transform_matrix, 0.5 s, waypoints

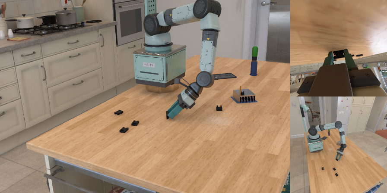R 252 -363 21, -60 -38 -71, 53 -85 0, 37. Camera 955 -1665 642, -51 79 -34, 85 53 -4
matrix: 0.599 0.533 -0.598 0.252 0.374 -0.846 -0.380 -0.363 -0.708 0.004 -0.706 0.021; gripper: 0.037

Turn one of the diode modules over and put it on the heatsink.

matrix: 0.655 0.577 -0.489 0.254 0.461 -0.817 -0.347 -0.357 -0.600 0.002 -0.800 0.031; gripper: 0.027
